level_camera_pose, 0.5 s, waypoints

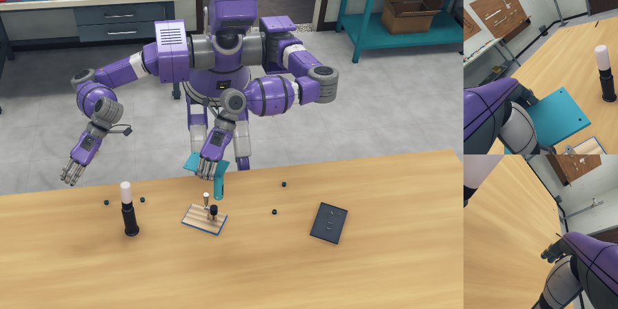R -448 1174 1052, -41 91 11, -33 -3 -94, 96, tips 15 -12 123, 21 105 125, 4 106 125, -13 106 122. L -44 1101 999, -10 100 0, 37 4 93, 48, tips 15 -13 123, 21 -80 125, 4 -73 124, -12 -77 121. Base. Camera 1362, 2 72 69, 100 -3 0
R388794513459591511467497406096t500500500i500500500m500500500r500500500 L489775500490600500537504593048t500500500i500500500m500500500r500500500 B500500500

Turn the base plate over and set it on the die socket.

R388793513i500501500 L486789501489599501538504593034t503461490i500522497m501513497r500505499
